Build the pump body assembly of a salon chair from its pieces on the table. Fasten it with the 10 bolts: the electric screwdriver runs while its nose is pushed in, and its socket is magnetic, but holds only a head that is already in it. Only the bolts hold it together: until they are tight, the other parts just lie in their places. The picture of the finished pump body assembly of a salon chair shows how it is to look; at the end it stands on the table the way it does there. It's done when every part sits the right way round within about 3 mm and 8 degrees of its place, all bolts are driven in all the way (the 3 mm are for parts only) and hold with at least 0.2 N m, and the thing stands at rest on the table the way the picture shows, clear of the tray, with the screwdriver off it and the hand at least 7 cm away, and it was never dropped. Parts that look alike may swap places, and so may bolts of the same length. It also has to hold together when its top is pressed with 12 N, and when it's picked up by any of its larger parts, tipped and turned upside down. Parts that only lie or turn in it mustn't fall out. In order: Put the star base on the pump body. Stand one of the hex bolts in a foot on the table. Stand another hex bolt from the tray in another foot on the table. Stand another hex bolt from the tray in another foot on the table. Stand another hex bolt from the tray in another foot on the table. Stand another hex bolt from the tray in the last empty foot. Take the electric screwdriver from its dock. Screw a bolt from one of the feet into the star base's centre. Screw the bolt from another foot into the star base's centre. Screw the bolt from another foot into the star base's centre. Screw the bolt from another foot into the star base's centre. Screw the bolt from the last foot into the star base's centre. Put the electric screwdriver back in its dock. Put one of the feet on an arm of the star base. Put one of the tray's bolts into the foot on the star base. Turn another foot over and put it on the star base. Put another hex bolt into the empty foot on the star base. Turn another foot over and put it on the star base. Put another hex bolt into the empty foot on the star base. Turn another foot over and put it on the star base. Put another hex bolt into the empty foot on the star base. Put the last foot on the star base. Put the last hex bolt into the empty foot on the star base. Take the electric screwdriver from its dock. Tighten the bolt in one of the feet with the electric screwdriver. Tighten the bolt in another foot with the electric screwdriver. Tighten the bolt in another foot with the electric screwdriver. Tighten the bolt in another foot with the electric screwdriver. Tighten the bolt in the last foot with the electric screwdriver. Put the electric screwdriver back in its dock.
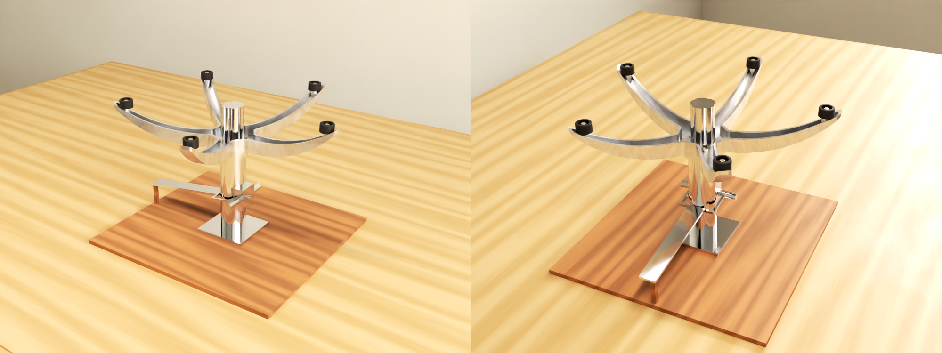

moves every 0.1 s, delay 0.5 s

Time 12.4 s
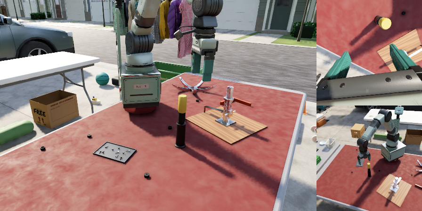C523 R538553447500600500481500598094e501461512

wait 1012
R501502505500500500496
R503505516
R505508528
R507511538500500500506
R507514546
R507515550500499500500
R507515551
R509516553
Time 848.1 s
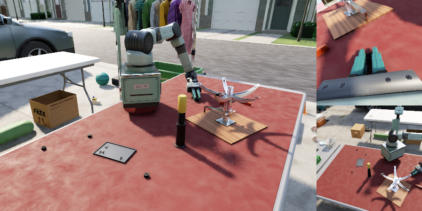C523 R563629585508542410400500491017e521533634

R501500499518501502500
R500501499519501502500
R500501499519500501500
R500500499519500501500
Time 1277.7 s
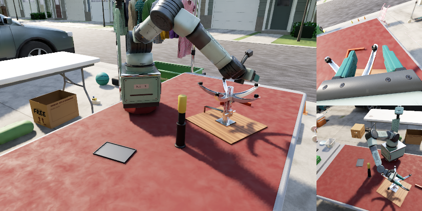C523 R608572514565539565570502428062e508501477

R455497474489502515500
R455497473489502515500e492474527
R456497473489503515500
R454497472488503515500
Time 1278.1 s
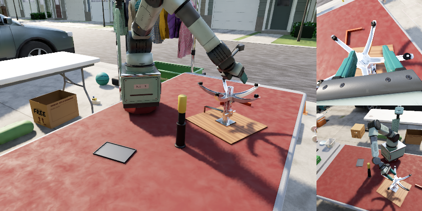C523 R590571502558562554566504425062e500482487

R454496472488502515500
R454497472489502515500
R454497472489503515500
R452496471489503515500
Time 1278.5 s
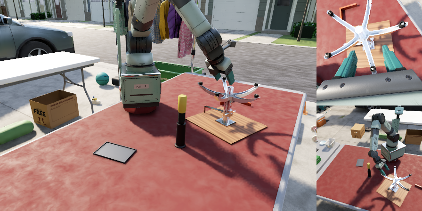C523 R572570490545580540562505422062e496469499

R454495473489502515500e496492514
R455495473489502515500
R460499476490503514500
R466503479491502512500
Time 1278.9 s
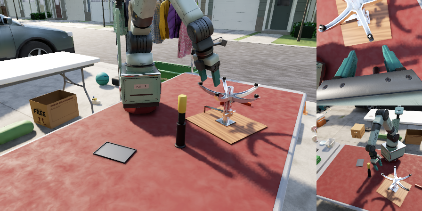C523 R553568478529593524557503418062e494461509

R476508485493501508500
R485511490496501505500
R492512496
R498510499499500501500
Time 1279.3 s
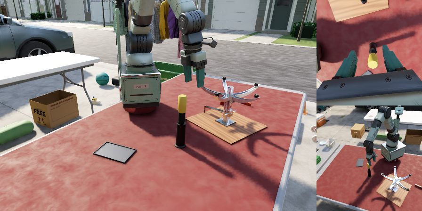C523 R534566467510599508553501416062e492458515

R500506500
hold
hold
hold
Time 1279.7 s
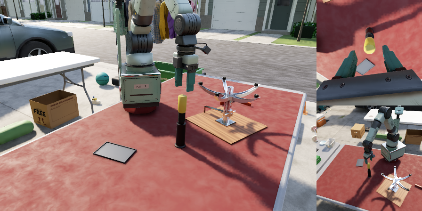C523 R525570461500600500552500414062e493458515

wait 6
R500501500500500500496
R500504500
R500509500
R499513500500500500507
R499516500500500500494
R500519500
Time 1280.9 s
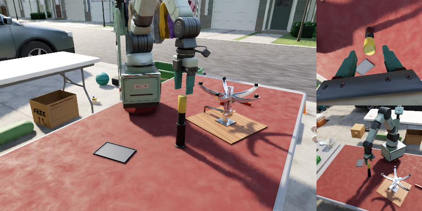C523 R525572461500600499552499414062e494459514

R501522500
R501524500
R501525500e505511484
R500524500
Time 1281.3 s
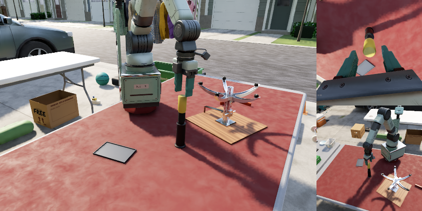C523 R525575461500600499552499414058e495460512

R500520500
R500516500
R500511500
hold
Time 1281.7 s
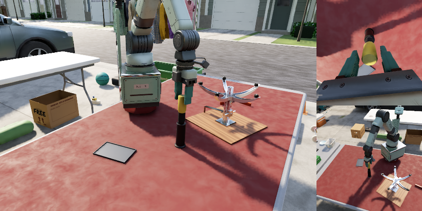C523 R525584461500600499552500414052e498463507

R500501501
hold
R500500500
hold
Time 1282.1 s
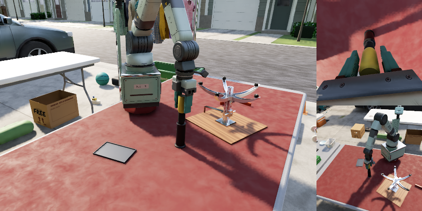C523 R525592461500600499552499414052e500468502

R500500500500500500460
R500500500500500500460
R500500500500500500460
R500500500500500500462
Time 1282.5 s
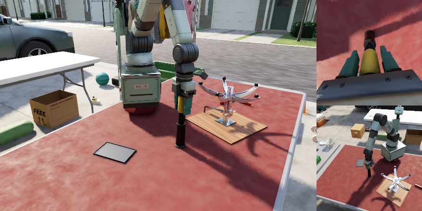C523 R525594461500600499552499414052e501468502

hold
hold
hold
hold
hold
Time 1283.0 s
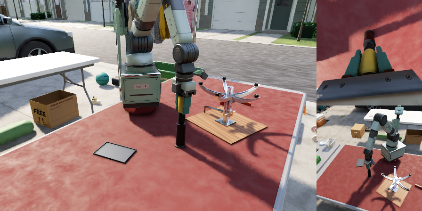C523 R525594461500600499552499414035e500468502

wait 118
R500498500
R500493500
R499486500
R499477499
R500471498
R500464498
R500461499
R500459500
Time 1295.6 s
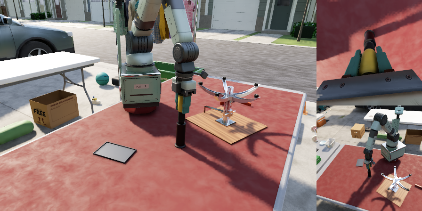C523 R525592461500600499552500414035e500468502

R501460502e488487520
R503462505501499501500
R507466509502497503500
R514470517503494504500
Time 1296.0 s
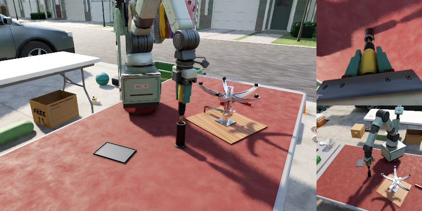C523 R525580461500600499552499414035e497463508

R521473524503492505500
R526478531504490506500
R529481537504488507500
R528483541503487506500
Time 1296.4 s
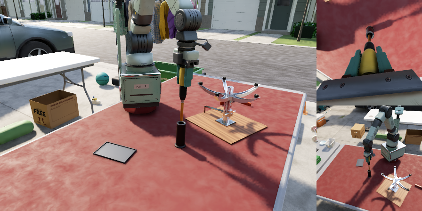C523 R525564462499600500552501415035e492457517

R525483541501488505500
R525482543500488503500
R523483544500487502500
R520482544500487499500
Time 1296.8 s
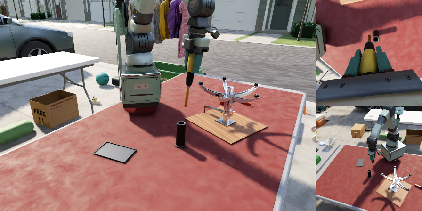C523 R534553473491599504562509422035e494454524

R518481545500486497500
R517480545499486495500
R514482545500486494500
R511484542500486492500
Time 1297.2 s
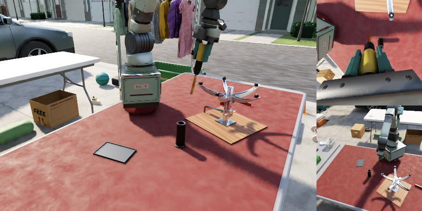C523 R545546491484599503575514435035e496452532

R507489536501488492500
R504496528501490493500
R501504518501493496500
R501510509
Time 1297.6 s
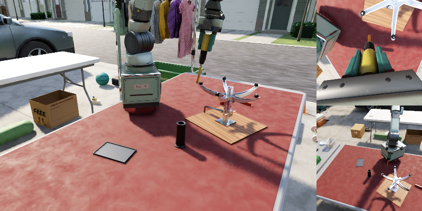C523 R552539510488599499587510451035e492449542

R501511503500499499500
R500510500
R500506500
hold
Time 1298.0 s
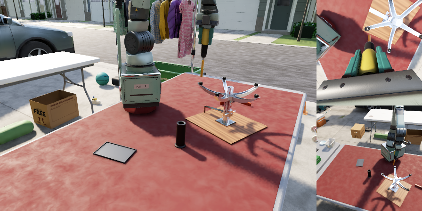C523 R554536523499600499594501466035e485447551

hold
hold
hold
hold
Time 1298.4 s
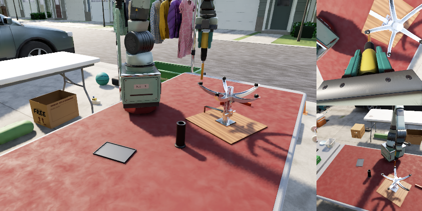C523 R554540525500600499595500468035e485447551

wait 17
R500500501
R500501502
R500501503
R500501504
R500502504
R500502504
R500502504
R501501503
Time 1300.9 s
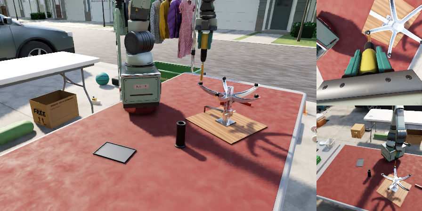C523 R554541525500600499595500467035e485447551

R501500502
R500500501
hold
hold
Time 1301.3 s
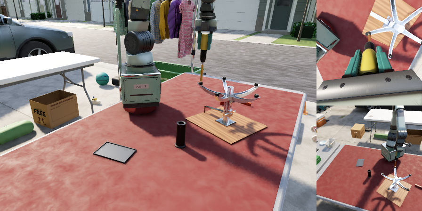C523 R554542527500600499595500467035e485447551

hold
hold
hold
hold
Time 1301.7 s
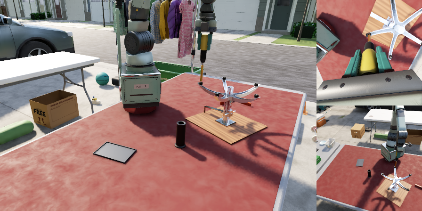C523 R554543528500600499595500468035e485447551

hold
hold
hold
hold
R500500500
R500502500
R500503500
R500502500
R500499500
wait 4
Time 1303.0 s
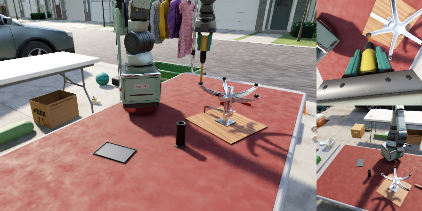C523 R554544528500600499595500468035e486448551

hold
hold
hold
hold
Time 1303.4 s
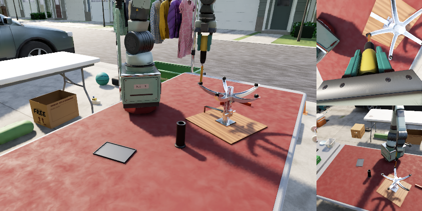C523 R554544528500600499595500468035e486448551

hold
hold
hold
hold
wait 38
